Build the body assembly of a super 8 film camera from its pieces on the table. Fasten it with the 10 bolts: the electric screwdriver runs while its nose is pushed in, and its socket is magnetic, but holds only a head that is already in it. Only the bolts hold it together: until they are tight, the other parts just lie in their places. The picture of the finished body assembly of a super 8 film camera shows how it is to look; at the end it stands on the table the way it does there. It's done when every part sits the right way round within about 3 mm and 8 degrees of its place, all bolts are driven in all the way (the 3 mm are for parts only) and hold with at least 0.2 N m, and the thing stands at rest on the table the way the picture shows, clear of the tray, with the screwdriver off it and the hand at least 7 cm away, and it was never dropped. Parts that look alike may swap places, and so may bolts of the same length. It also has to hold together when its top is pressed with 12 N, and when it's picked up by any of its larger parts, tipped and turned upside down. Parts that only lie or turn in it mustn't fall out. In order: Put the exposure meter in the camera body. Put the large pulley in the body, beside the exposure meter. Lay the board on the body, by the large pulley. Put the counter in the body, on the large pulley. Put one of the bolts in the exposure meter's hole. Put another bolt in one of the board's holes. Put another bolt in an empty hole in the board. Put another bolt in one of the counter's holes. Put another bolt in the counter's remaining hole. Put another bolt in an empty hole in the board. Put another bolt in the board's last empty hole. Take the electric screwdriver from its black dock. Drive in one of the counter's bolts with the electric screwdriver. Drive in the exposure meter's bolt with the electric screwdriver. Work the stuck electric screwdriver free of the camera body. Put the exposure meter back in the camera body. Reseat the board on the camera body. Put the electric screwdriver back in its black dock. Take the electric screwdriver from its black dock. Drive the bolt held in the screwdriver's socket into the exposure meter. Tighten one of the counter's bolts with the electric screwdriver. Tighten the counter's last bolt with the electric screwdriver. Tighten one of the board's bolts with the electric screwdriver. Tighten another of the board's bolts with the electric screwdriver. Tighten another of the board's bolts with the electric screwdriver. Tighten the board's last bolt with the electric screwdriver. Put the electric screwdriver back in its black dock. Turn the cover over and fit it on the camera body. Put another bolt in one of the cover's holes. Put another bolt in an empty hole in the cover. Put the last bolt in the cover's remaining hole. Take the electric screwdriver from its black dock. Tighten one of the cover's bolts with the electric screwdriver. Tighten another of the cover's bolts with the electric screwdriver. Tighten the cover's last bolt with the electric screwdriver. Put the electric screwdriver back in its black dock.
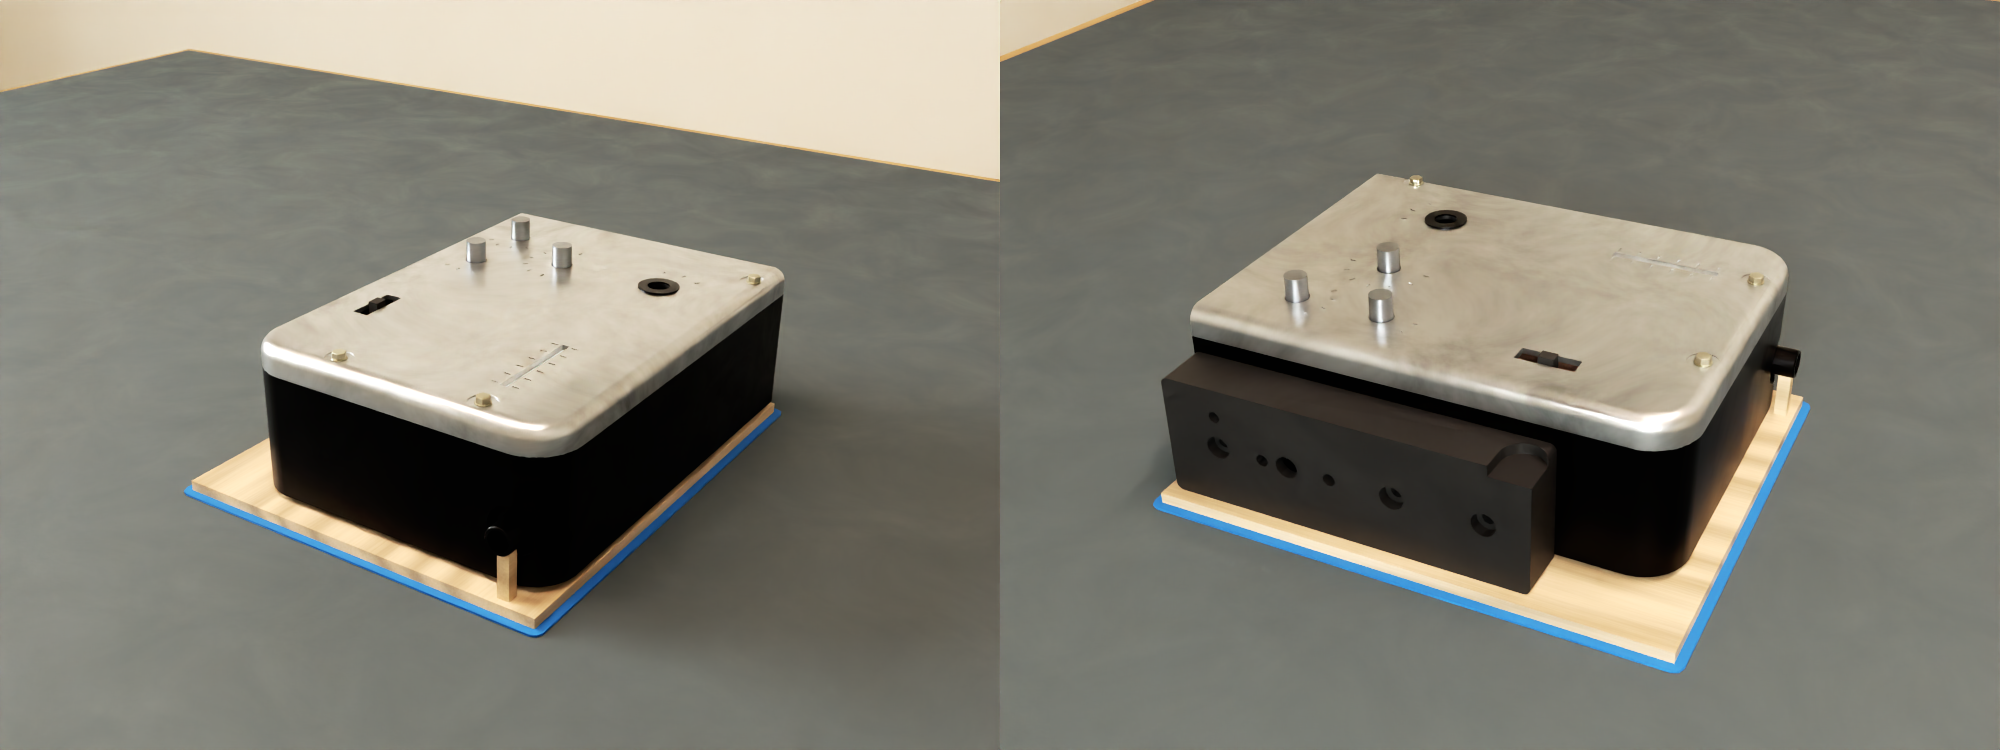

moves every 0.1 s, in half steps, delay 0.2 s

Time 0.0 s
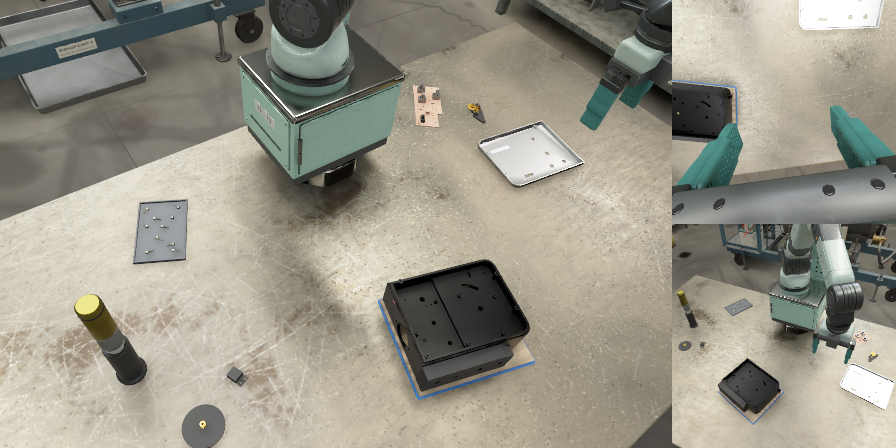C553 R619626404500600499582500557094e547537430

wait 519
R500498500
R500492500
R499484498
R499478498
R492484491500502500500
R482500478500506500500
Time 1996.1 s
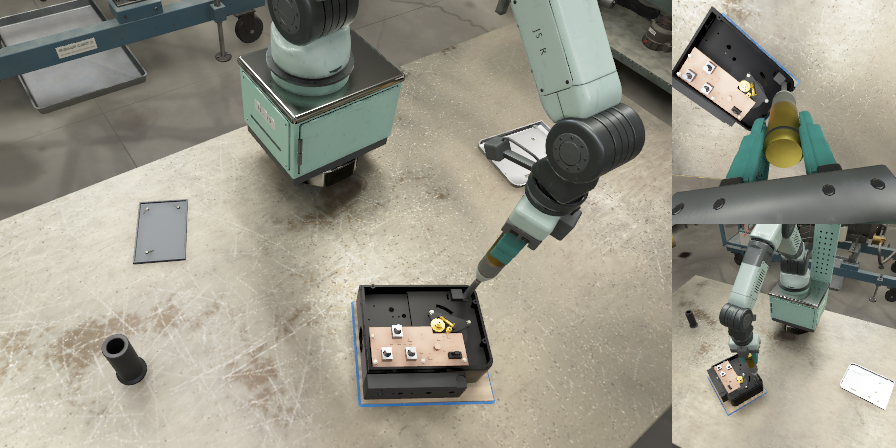C553 R573648352496600509558495581033e539544404

hold
hold
hold
hold
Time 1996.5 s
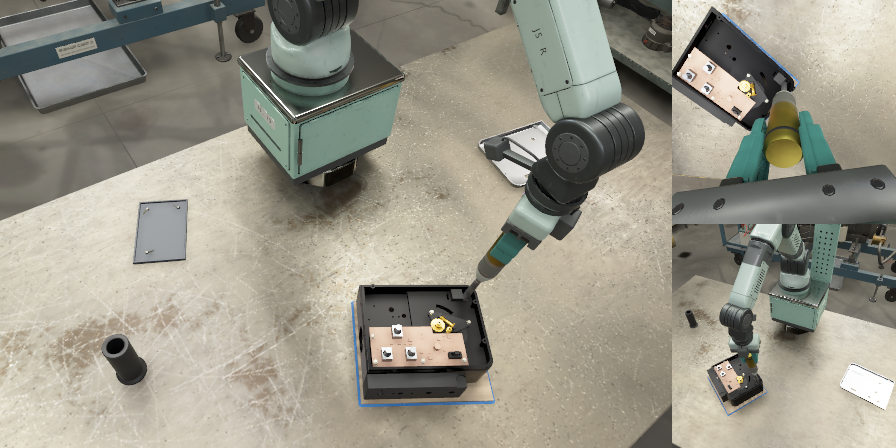C553 R573647352496600509558495581033e539544404

hold
hold
hold
hold
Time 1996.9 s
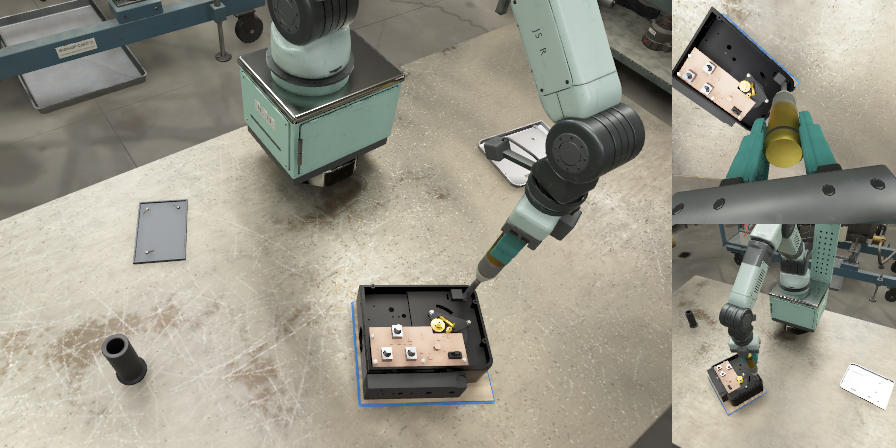C553 R573647352496600509558495581033e539544404

hold
hold
hold
hold
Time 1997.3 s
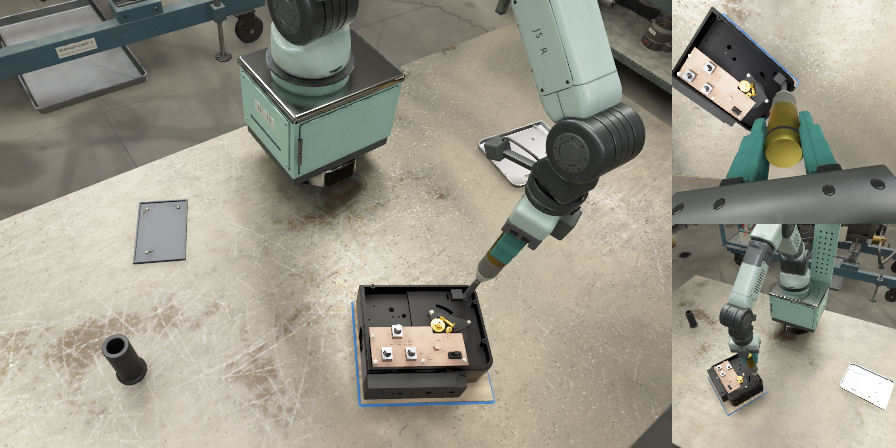C553 R573647352496600509558495581033e539544404

hold
hold
hold
hold
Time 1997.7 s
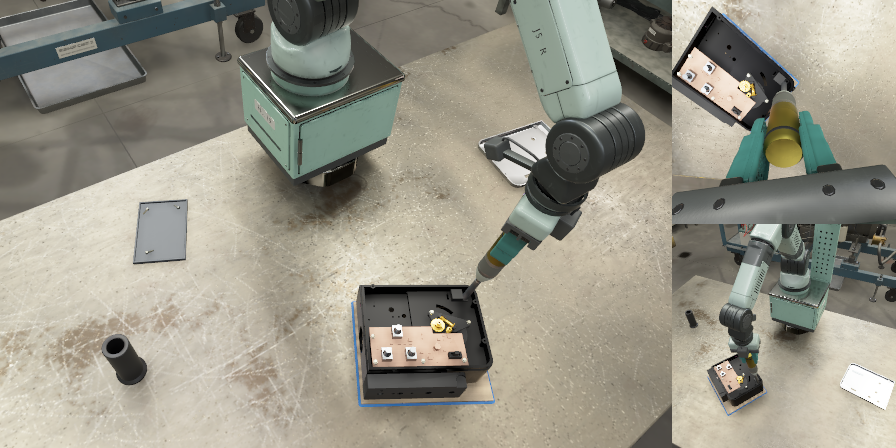C553 R573647352496600509558495581033e539544404

hold
hold
hold
hold
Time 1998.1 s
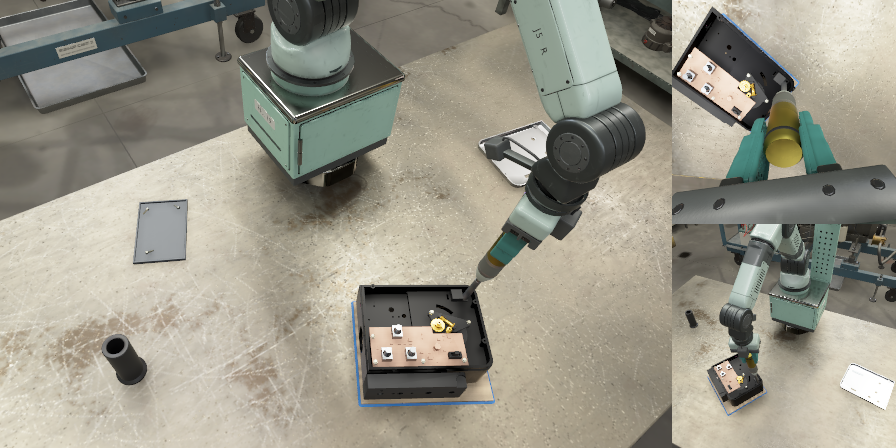C553 R573648352496600509558495581033e539544404

hold
hold
hold
hold
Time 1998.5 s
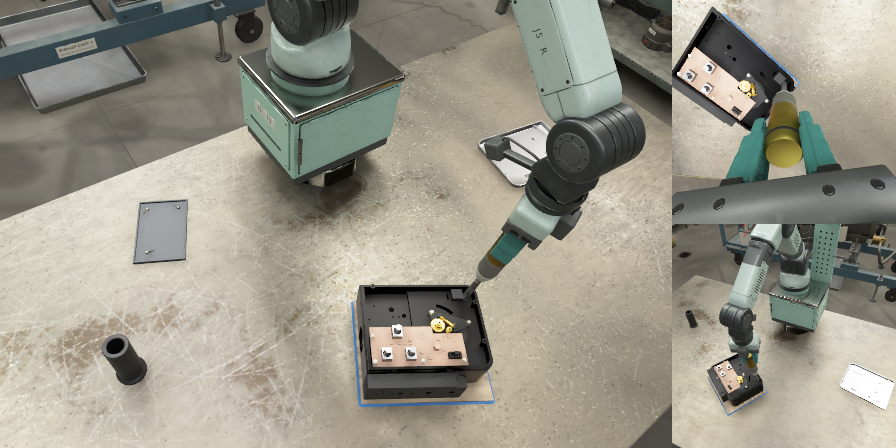C553 R573647352496600509558495581033e539544404

hold
hold
hold
hold
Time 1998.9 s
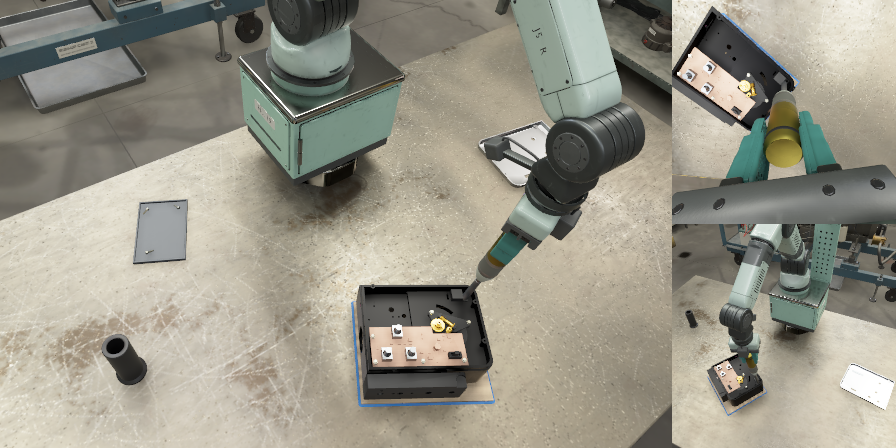C553 R573647352496600509558495581033e539544404

hold
hold
hold
hold
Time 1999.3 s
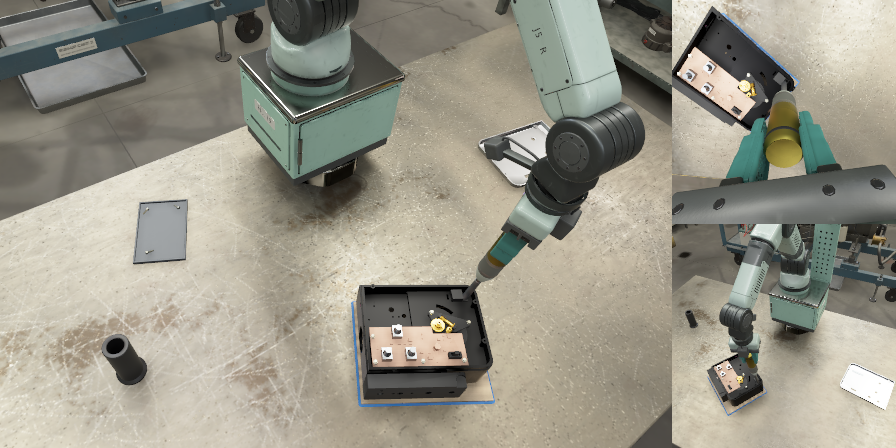C553 R573647352496600509558495581033e539544404

hold
hold
hold
hold
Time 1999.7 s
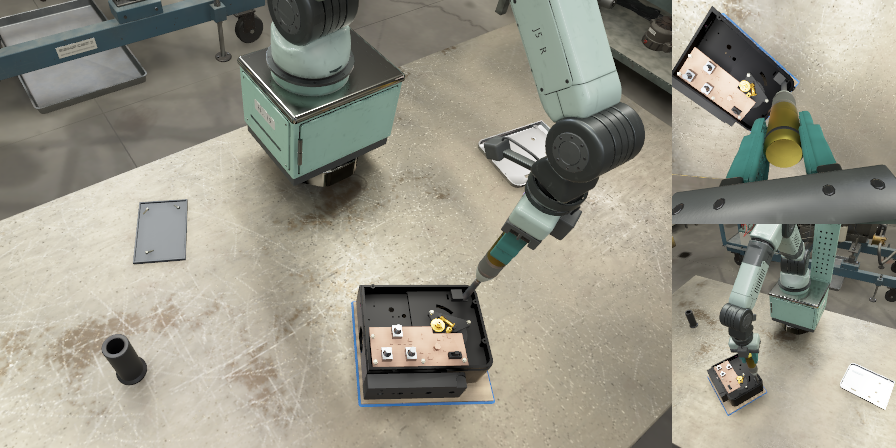C553 R573647352496600509558495581033e539544404

R500504500
R500502500
hold
hold
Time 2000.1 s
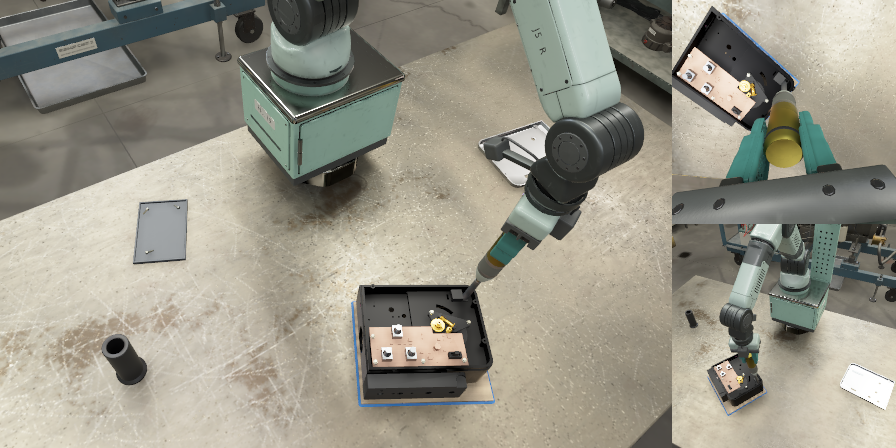C553 R573648352496600509558495581033e539544404

hold
hold
hold
hold
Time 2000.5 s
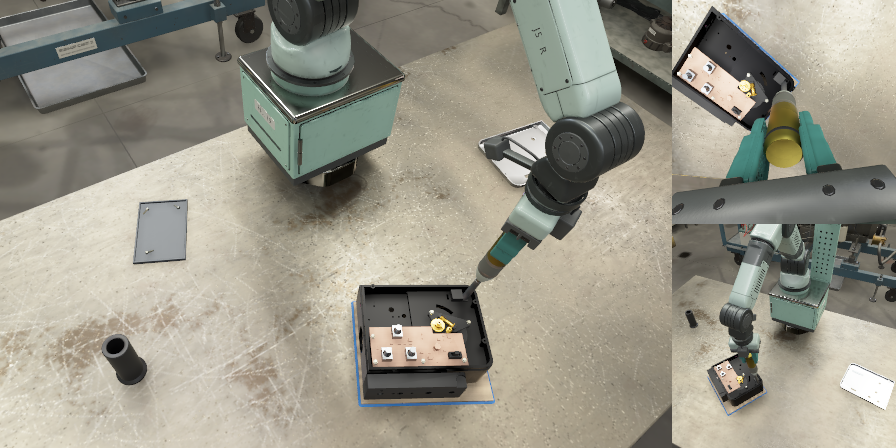C553 R573647352496600509558495581033e539544404

hold
hold
hold
hold
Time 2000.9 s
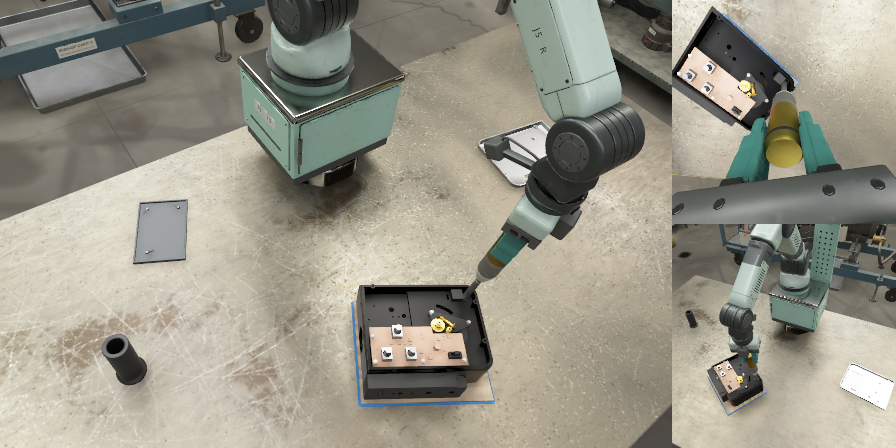C553 R573647352496600509558495581033e539544404

hold
hold
R502504499
R502502499
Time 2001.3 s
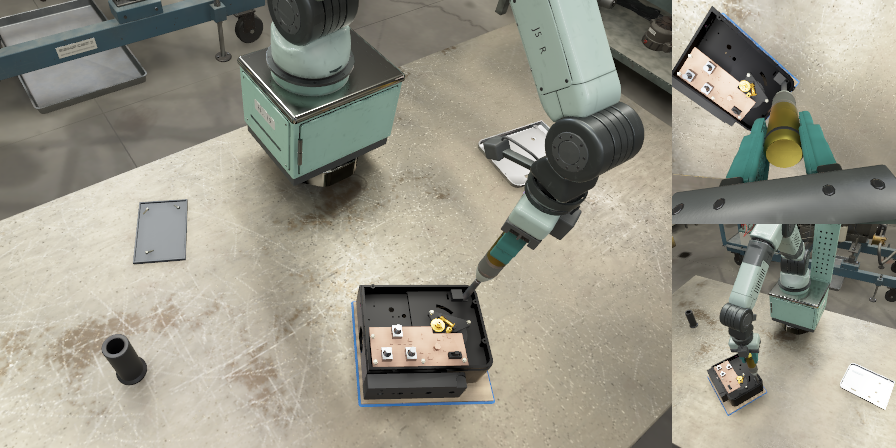C553 R573647352496600509558495581033e539544404

hold
R500502500
hold
hold
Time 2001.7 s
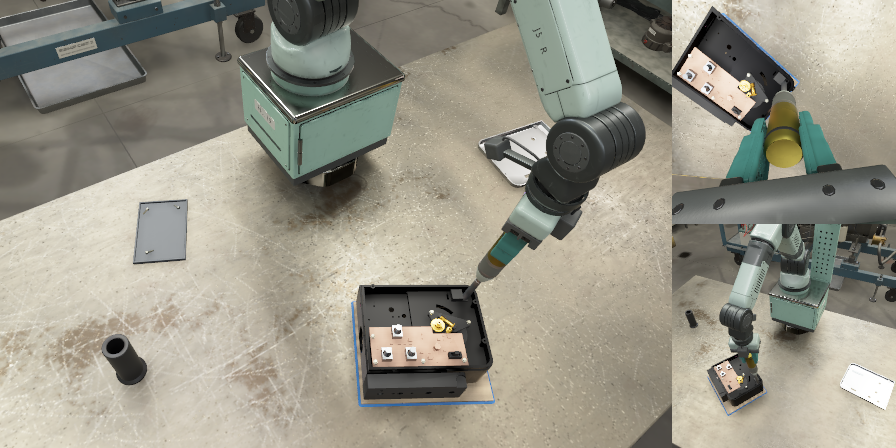C553 R573647352496600509558495581033e539544404

hold
hold
hold
hold
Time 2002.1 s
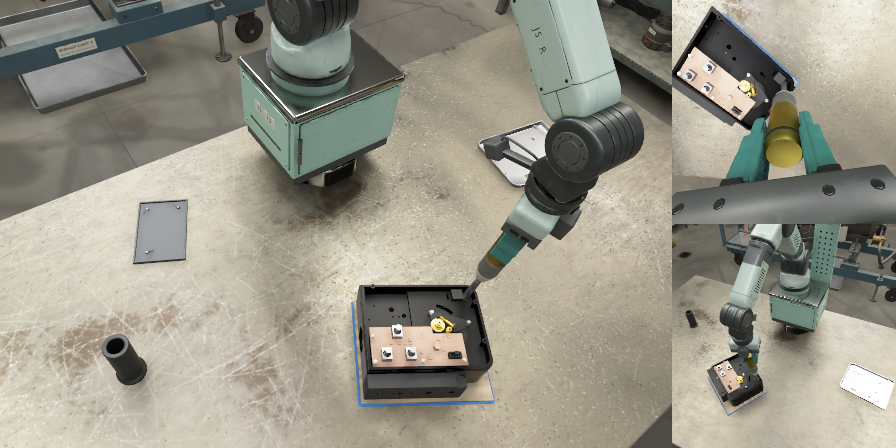C553 R573647352496600509558495581033e539544404

hold
hold
hold
hold
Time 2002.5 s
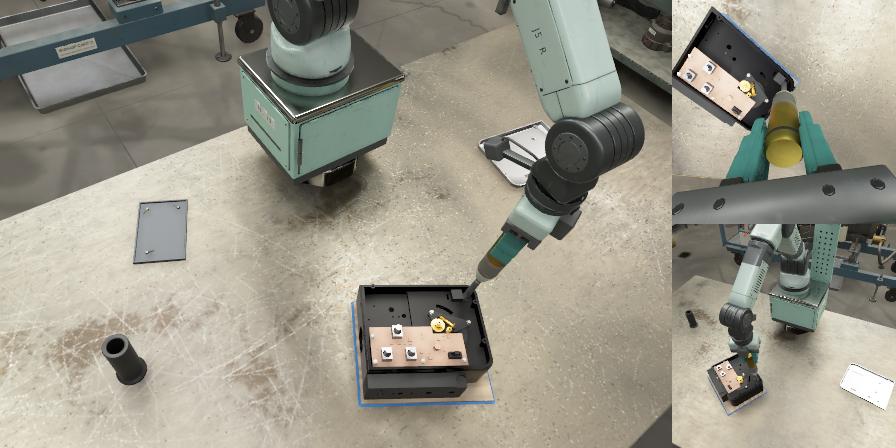C553 R573647352496600509558495581033e539544404

hold
hold
hold
hold
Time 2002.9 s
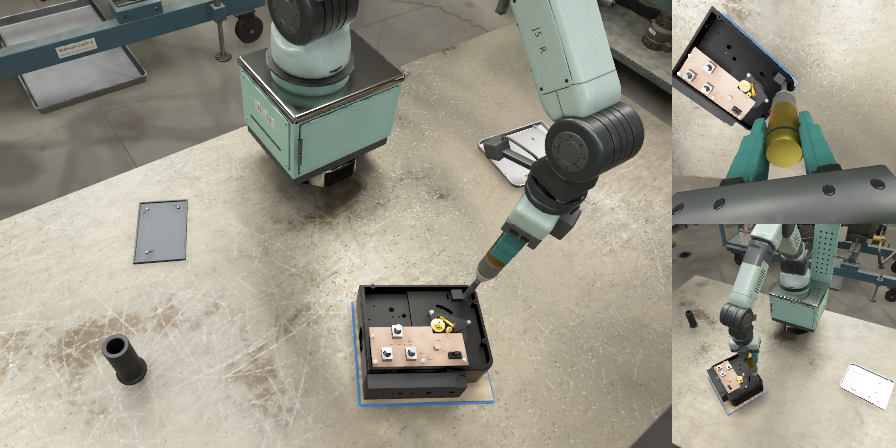C553 R573647352496600509558495581033e539544404

hold
hold
hold
R501500502
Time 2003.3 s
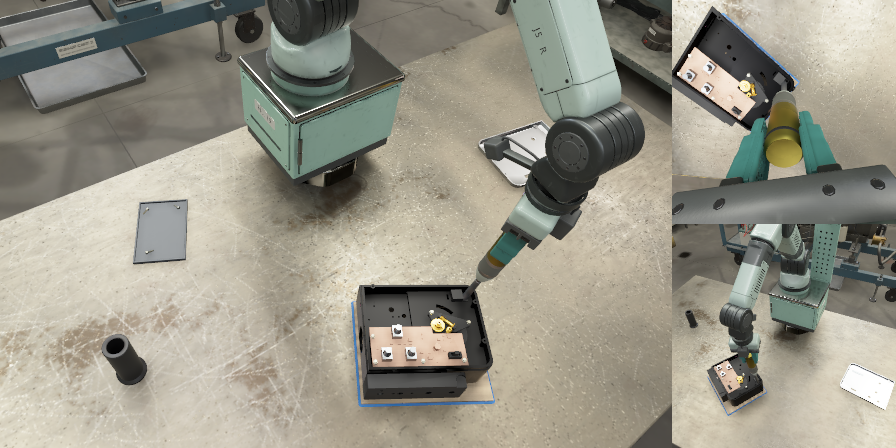C553 R573647352496600509558495581033e539544404

R500498500
hold
R502498499500500500500
hold
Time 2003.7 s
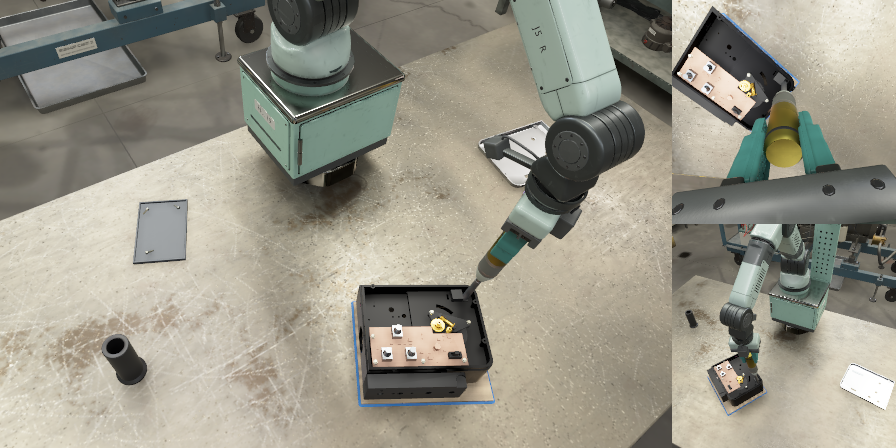C553 R573647352496600509558495581033e539544404

hold
hold
hold
hold
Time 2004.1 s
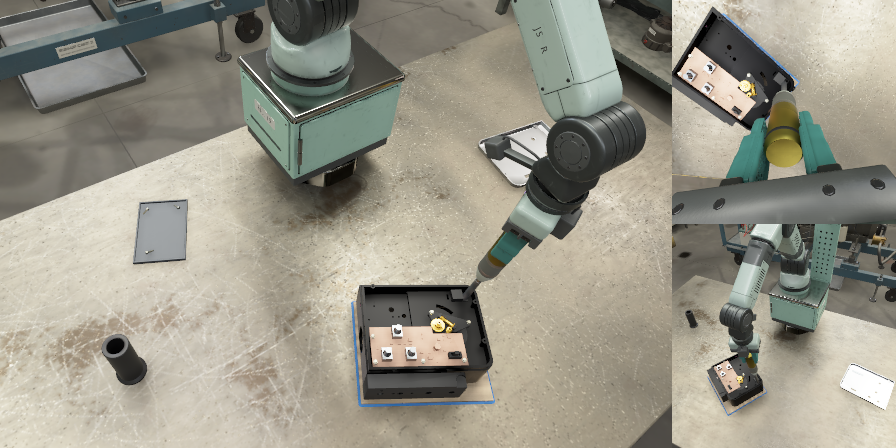C553 R573647352496600509558495581033e539544404

hold
hold
hold
hold
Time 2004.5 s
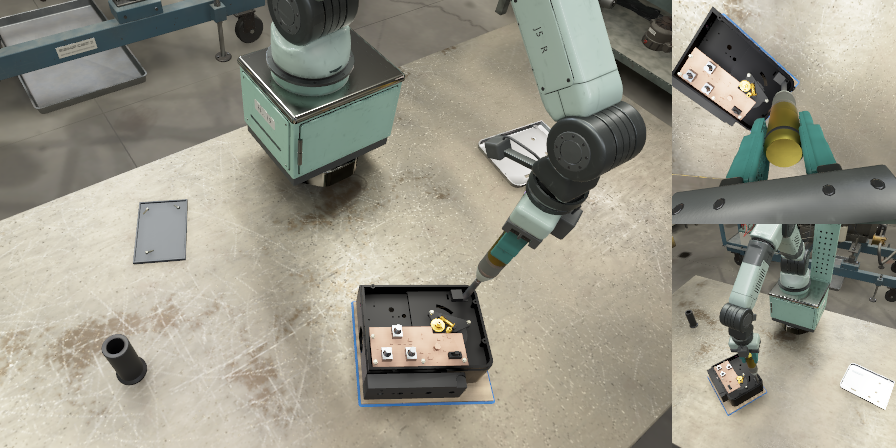C553 R573647352496600509558495581033e539544404

hold
hold
R500502500
R500500500
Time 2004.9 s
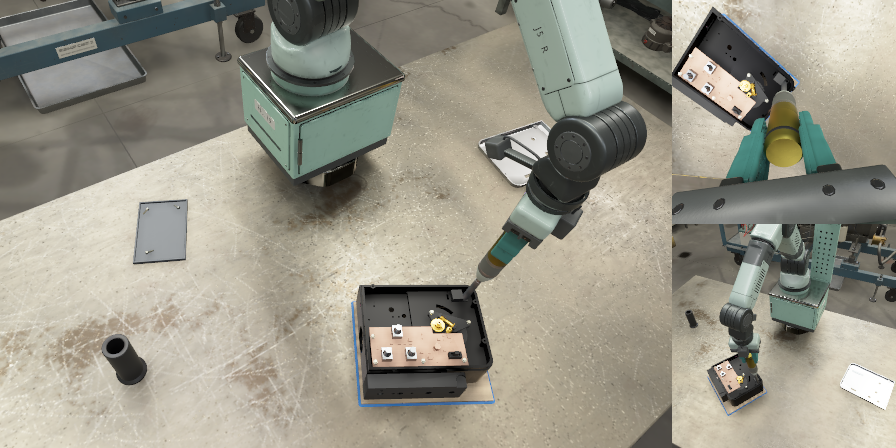C553 R573647352496600509558495581033e539544404

hold
hold
hold
hold
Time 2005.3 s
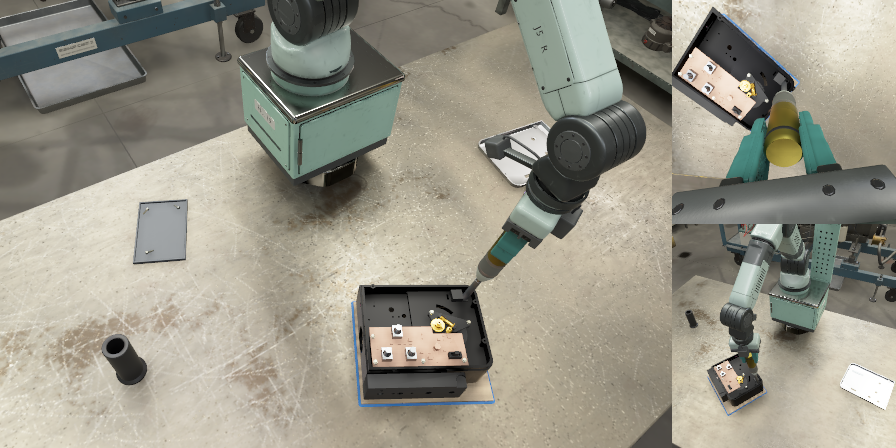C553 R573647352496600509558496581033e539544404

hold
hold
hold
hold
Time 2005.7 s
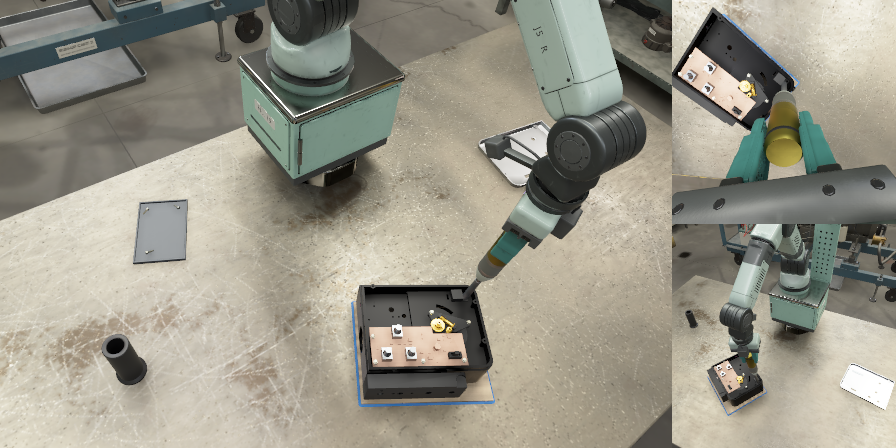C553 R573647352496600509558495581033e539544404

hold
hold
hold
hold
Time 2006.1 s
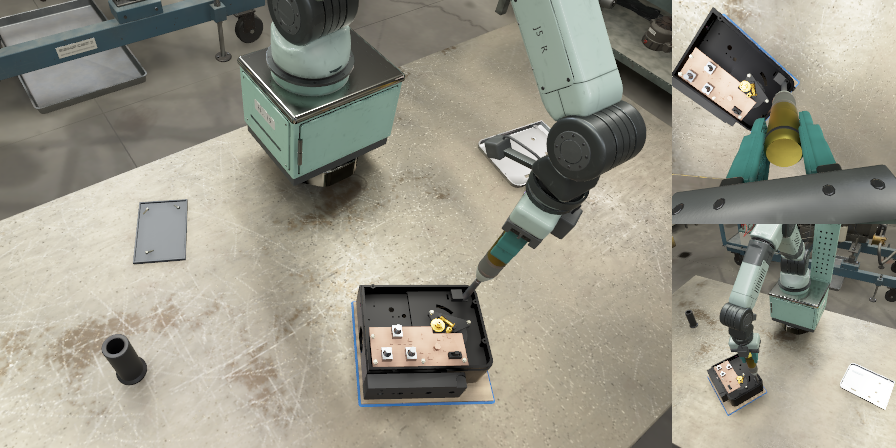C553 R573647352496600509558496581033e539544404

hold
hold
hold
hold
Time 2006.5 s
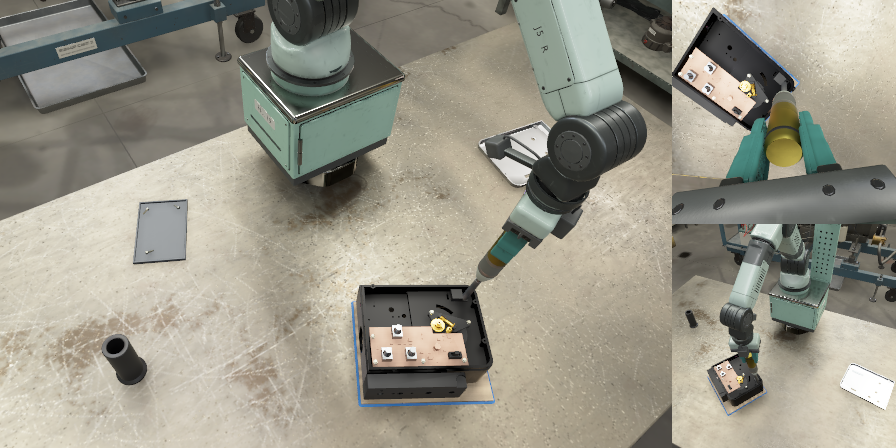C553 R573647352496600509558495581033e539544404

hold
hold
hold
hold
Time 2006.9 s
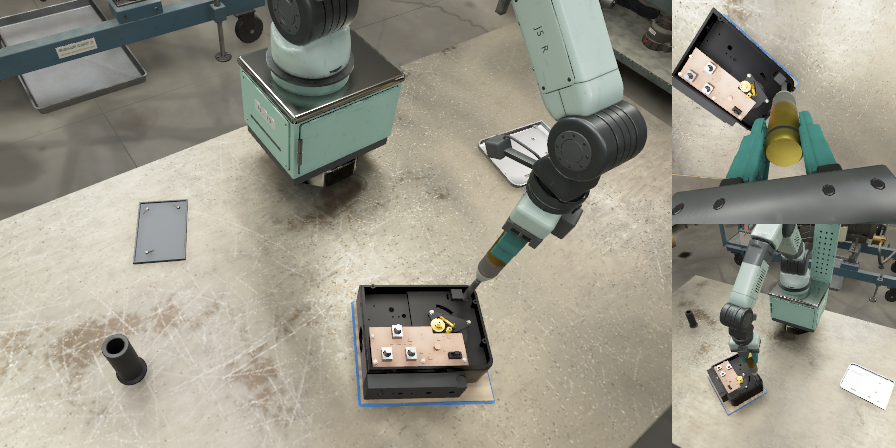C553 R573647352496600509558496581033e539544404

hold
hold
hold
hold
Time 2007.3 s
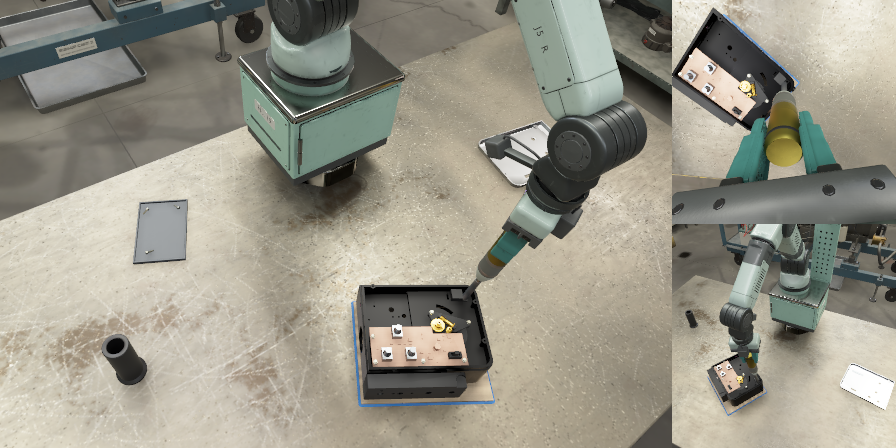C553 R573647352496600509558496581033e539544404

hold
hold
hold
hold
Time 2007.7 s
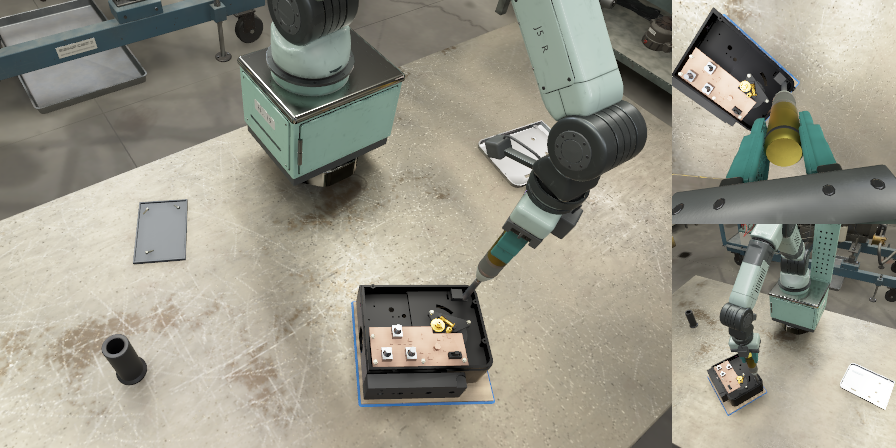C553 R573647352496600509558496581033e539544404

hold
hold
hold
hold
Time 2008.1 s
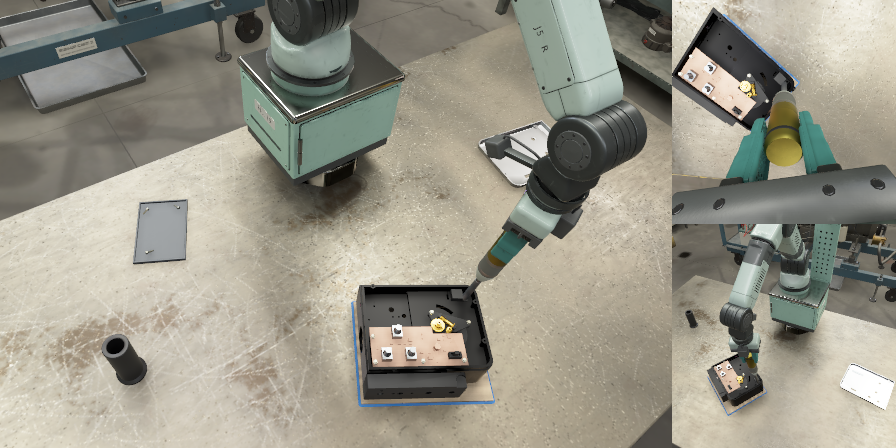C553 R573647352496600509558496581033e539544404

hold
hold
hold
hold
